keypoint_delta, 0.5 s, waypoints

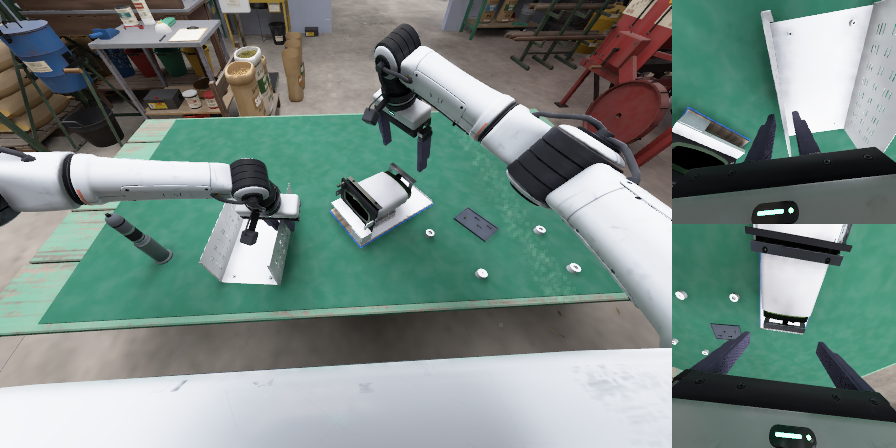R 184 380 514, 31 93 21, -55 0 84, 124. L -144 511 362, 1 95 31, -100 -1 5, 32. Base. Camera 593, 0 81 58, 100 0 0

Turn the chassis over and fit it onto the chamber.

R500500500500500500500500500 L499504500533500498470499501
